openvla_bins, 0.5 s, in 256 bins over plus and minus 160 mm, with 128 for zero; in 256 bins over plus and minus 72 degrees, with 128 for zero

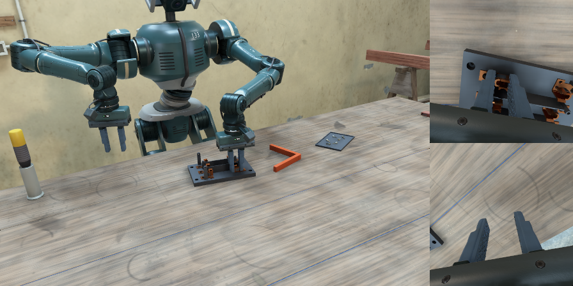R -297 12 1004, 6 91 40, -100 5 3, 36. L 69 77 1069, 7 92 39, -97 15 -19, 18. Base. Camera 529, -6 -92 -40

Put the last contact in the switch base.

128 128 128 128 128 128 84 127 127 128 128 128 128 77 128 128 128
